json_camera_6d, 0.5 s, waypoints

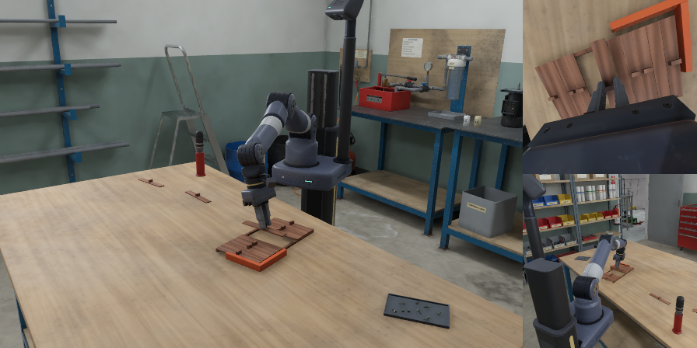R 11 157 1480, 20 97 14, -63 24 -74, 17. Base. Camera 660, 0 -95 -30
{"arm": {"position": [0.011, 0.157, 1.480], "rotation": [0.751, -0.058, -0.657, -0.629, 0.240, -0.740], "gripper": 0.017}, "base": [0.000, 0.000, 0.000]}

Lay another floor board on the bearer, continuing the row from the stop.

{"arm": {"position": [0.014, 0.176, 1.484], "rotation": [0.762, -0.065, -0.645, -0.616, 0.237, -0.751], "gripper": 0.012}, "base": [0.000, 0.000, 0.000]}
